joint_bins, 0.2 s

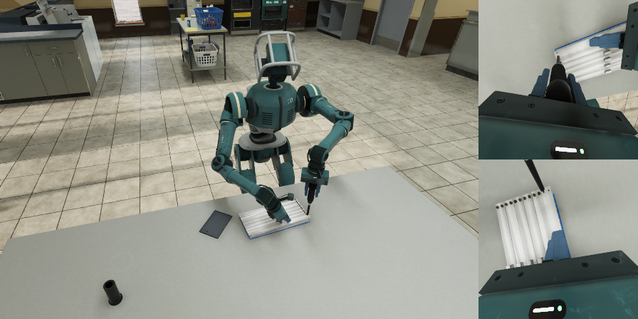R joints 52 25 -46 64 -99 80 -67, 566 -113 50, 1 58 -81, 100 0 1, 0. L joints 94 3 -97 59 -83 86 25, 550 -4 165, 0 0 -100, -50 -87 0, 35. Torso joints 355. Base. Camera 1366 -572 999, -79 23 -57, 28 96 0

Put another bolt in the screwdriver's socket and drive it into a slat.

128 128 128 128 128 128 128 0 128 128 128 128 128 128 128 0 128 128 128 128
